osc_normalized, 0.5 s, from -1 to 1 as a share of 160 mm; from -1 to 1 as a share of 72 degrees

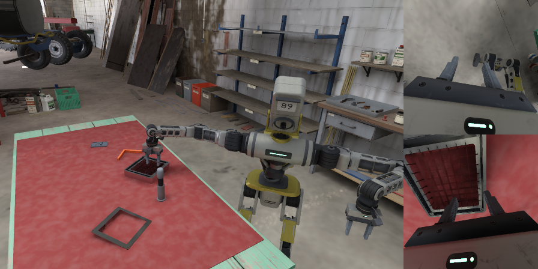R 30 -698 91, 0 0 -100, -1 100 0, 60. L 299 340 132, 0 0 -100, 0 -100 0, 56. Base. Camera 1256 -15 894, -87 -27 -40, -31 95 3

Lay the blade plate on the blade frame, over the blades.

[0.584, -0.179, 0.093, 0.002, 0.004, 0.444, -0.10, 0.000, 0.000, 0.000, 0.000, 0.000, 0.000, -0.01, 0.000, 0.000, 0.000]
